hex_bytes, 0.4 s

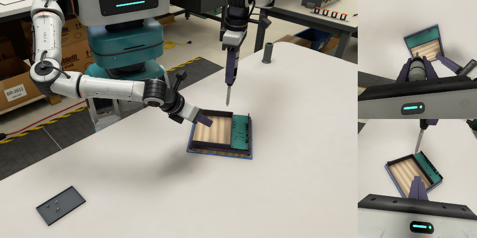R 87 628 801, 61 70 38, 62 -13 -77, 0. L 165 503 886, 0 100 1, -37 1 -93, 37. Base. Camera 718, -1 61 79, 100 1 0

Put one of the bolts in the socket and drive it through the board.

61491C8087E36897B8FF39AFC078D480481F484D74800800800
